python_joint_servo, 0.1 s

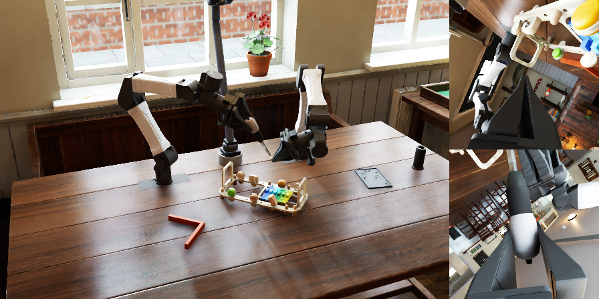R joints 46 -31 120 18 86 26, 280 -27 283, 61 73 -30, -60 67 44, 34. L joints 21 11 106 73 24 -85, 273 72 129, -39 -83 -40, 92 -31 -26, 2. Camera 1708 -642 952, -84 30 -44, 34 94 -1
right.servo_j([0.804, -0.534, 2.096, 0.316, 1.499, 0.453])
right.gripper.move(0.034)
left.servo_j([0.363, 0.189, 1.845, 1.282, 0.420, -1.478])
left.gripper.move(0.002)

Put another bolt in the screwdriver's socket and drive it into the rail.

right.gripper.move(0.024)
left.servo_j([0.371, 0.181, 1.833, 1.282, 0.414, -1.464])
left.gripper.move(0.000)
